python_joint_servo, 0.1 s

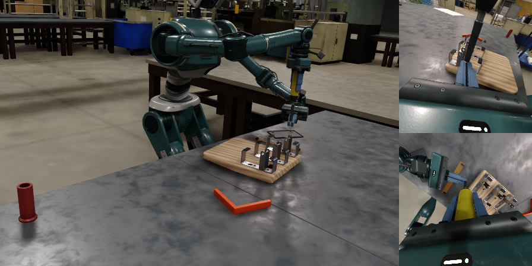R joints 94 7 -81 68 -90 100 16, 518 3 1043, 1 -1 -100, 71 -70 1, 33. L joints 41 33 -59 80 -52 41 -84, 516 12 889, 18 -95 -24, -98 -18 0, 2. Torso joints 403. Base. Camera 979 -1503 1353, -48 81 -33, 85 53 5
right.servo_j([1.633, 0.120, -1.421, 1.194, -1.575, 1.747, 0.285])
right.gripper.move(0.033)
left.servo_j([0.724, 0.574, -1.025, 1.404, -0.911, 0.716, -1.464])
left.gripper.move(0.002)
torso.move(0.403)
base.move(0.000, 0.000, 0.000)

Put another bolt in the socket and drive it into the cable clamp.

right.servo_j([1.634, 0.130, -1.415, 1.205, -1.570, 1.743, 0.286])
right.gripper.move(0.000)
left.servo_j([0.720, 0.572, -1.017, 1.405, -0.904, 0.718, -1.472])
left.gripper.move(0.000)
